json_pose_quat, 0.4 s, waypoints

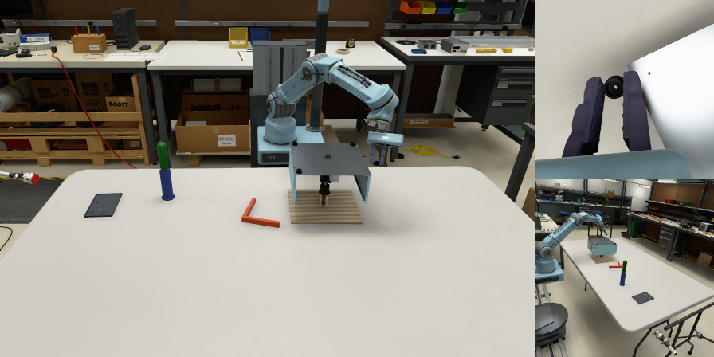R 754 242 241, 55 -17 -82, -29 -96 0, 18. Base. Camera 1881 -140 811, -87 4 -49, 4 100 1
{"arm": {"position": [0.754, 0.242, 0.241], "rotation": [0.045, 0.943, -0.138, 0.298], "gripper": 0.018}, "base": [0.000, 0.000, 0.000]}

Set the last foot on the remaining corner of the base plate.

{"arm": {"position": [0.754, 0.236, 0.238], "rotation": [0.044, 0.944, -0.139, 0.295], "gripper": 0.000}}
